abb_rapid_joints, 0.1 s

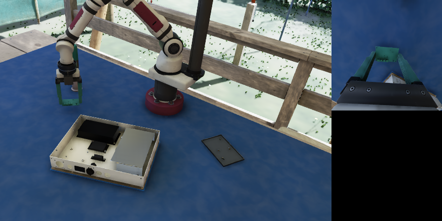R joints 42 38 106 -10 40 -102, 295 -268 55, 1 -1 -100, -76 65 -1, 65. Camera 969 546 768, -71 -39 -58, -54 84 9
MoveAbsJ [42.2,38.1,106.3,-10.3,40.5,-101.6], vmax, fine, tool0;
g_MoveTo 64.9;

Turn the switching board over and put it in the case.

MoveAbsJ [42.1,31.6,116.3,-9.5,37.1,-100.5], vmax, fine, tool0;
g_MoveTo 55.0;
